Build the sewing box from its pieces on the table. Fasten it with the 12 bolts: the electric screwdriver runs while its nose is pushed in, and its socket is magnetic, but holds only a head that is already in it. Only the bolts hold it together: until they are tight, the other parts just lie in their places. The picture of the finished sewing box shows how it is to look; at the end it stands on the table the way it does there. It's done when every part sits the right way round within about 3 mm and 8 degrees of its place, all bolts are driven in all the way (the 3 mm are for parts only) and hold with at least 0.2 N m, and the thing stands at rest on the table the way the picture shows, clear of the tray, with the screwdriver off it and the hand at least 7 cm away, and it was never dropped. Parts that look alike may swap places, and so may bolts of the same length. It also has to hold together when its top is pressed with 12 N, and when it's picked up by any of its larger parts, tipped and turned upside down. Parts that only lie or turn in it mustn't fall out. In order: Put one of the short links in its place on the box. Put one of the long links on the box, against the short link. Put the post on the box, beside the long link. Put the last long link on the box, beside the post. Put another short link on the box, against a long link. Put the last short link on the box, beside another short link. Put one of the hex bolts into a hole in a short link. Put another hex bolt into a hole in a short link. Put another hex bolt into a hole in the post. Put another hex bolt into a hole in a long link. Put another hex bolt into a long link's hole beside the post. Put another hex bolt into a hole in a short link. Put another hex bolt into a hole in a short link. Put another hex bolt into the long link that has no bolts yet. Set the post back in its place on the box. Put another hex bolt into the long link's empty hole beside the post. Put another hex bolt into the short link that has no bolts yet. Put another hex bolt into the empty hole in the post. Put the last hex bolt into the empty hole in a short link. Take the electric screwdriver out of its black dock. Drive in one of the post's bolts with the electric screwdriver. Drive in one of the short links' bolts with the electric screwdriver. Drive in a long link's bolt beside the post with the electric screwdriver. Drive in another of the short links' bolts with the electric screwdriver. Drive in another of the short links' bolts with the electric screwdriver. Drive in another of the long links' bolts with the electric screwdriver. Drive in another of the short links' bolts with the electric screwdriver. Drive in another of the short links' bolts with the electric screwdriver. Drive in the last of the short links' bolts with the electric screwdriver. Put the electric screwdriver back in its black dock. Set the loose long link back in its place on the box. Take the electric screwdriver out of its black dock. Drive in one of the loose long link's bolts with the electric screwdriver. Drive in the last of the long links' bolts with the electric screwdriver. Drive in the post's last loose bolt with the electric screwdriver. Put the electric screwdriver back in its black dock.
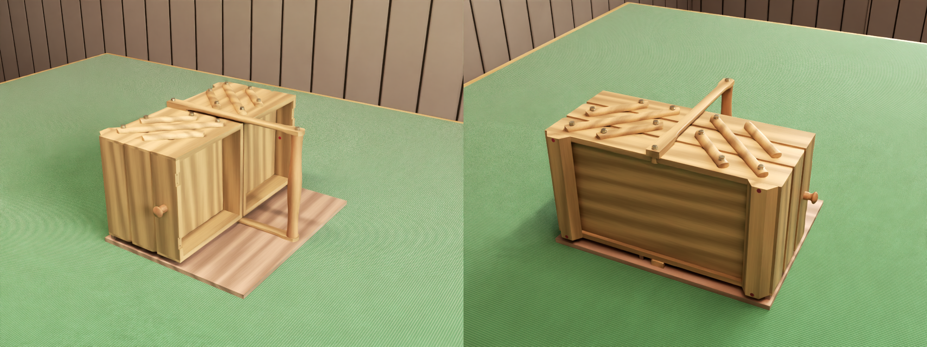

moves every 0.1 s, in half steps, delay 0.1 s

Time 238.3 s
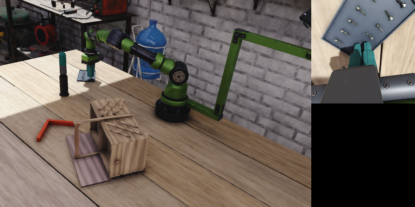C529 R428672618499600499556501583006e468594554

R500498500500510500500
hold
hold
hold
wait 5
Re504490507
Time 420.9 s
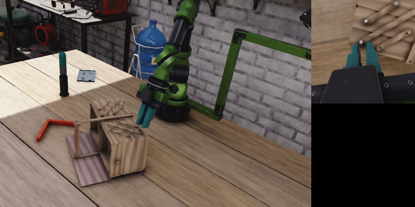C529 R504630447477594474424499565014e538546529

R440464571502510499500
R434466577502510499500
R434468577504510499500
R436470577504510499500
R436474578504510499500
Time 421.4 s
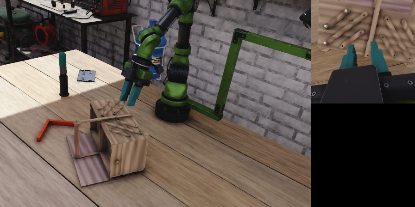C529 R487620466476594478430498571029e538544542

R435480579504512499500
R436486583504512499500e497500530
R436492585504512499500
R438500582502510499500
R438508582502512499500
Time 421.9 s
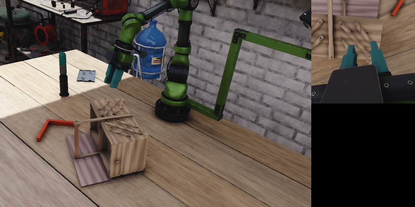C529 R470616488475595483437498578029e538544551

R440516584504512499500
R441524585504512499500
R443530585504512499500
R445536584504510499500
R447536586502510499500
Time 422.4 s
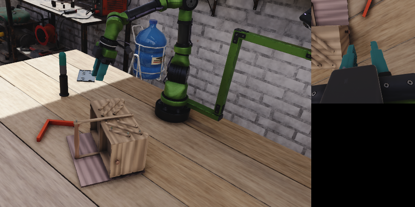C529 R455622510475596488445497584029e537544550

R450536587502510499500
R453536590502512499500
R455538591502512499500
R457540591504510499500
R459540590504510499500
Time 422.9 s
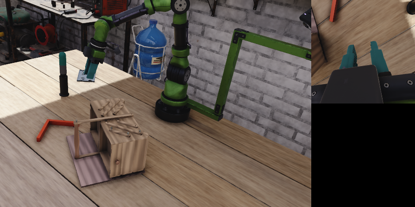C529 R442632534475596491454496589029e529545538

R461540590502510499500
R463538589502510499500
R465536590502508499500e427528489
R466532592502508499500
R467532594504510499500
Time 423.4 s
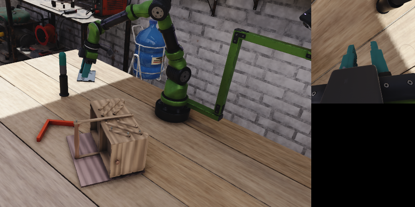C529 R431642558476597495462495592029e511552531

R468534594504510499500
R470534593502510499500
R473534594502510499500
R477534595502510499500
R482536596501510497500
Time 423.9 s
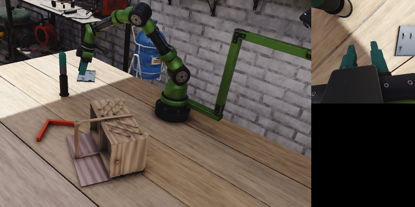C529 R423652583478597499470494595029e493561538

R482536598501510497500
R483536600502510499500
R483534600502510499500
R487532598502510499500e463558556
R490530597502510499500e460568548
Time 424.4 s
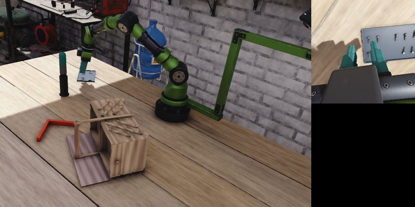C529 R419661610480598502479494598029e480574553

R492530595504508499500e461576544
R493526580504506499500e470574539
R494522563502506499500e478562532
R495514544
R496510528e493528519
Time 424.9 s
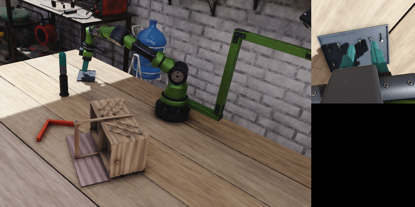C529 R417668631481598504485493599029e471593565

R498504513500502500500
R499502504500502500500
hold
hold
hold
hold
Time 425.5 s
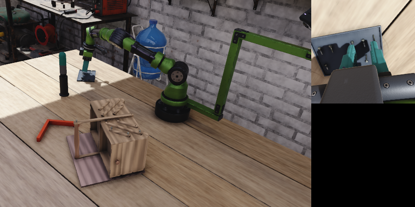C529 R417669634481598505486493599029e470597568

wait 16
R500500500500500500482
R494504500502498499500
R485508498502494499500e494518500
R480510498502492499500
R480512498504492499500e492526502
R487510500
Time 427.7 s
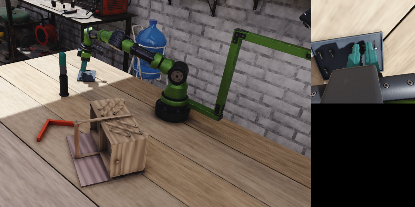C529 R414671633482598505482491598011e469600568

R494512500e493520498
R499510503500500500500
R500512500
R500510500e497512497
R500510500
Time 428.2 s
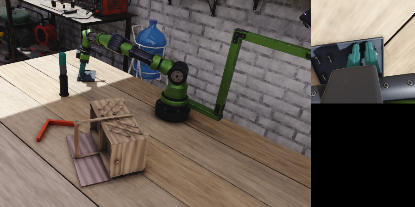C529 R412674633482598506481490598011e468604568

hold
R497504499
R497504499500500500489
hold
hold
hold
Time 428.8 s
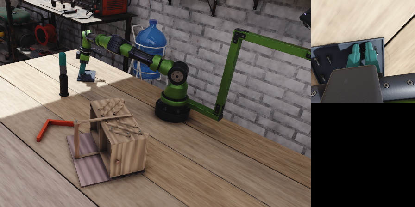C529 R412674634483598506481490598011e468605567

R499504503
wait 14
R500500500
R501488502
R504482499499506498500
R508484493499514496500
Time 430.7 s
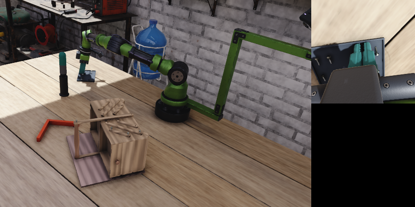C529 R412674633482598506481490598006e468605567

R511492488498522494500
R516498485496528495500
R520500483496532495500
R519500481496532493500
R519500481495532491500
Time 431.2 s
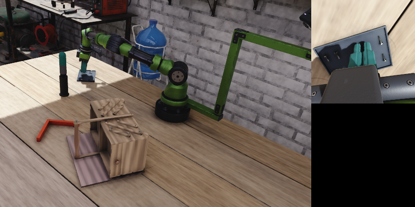C529 R416671630488599507501493600006e467603563

R519502481494534494500
R517502480494534495500
R517500480494534494500e495508485
R517500480494532494500
R517500482492530496500
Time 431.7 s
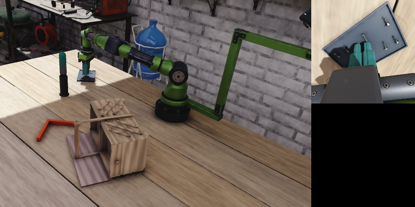C529 R421671625496600505532497595006e466604558

R516500483493526498500
R513500488495524497500
R509500489497518497500
R506500492497512497500
R503500495497506499500
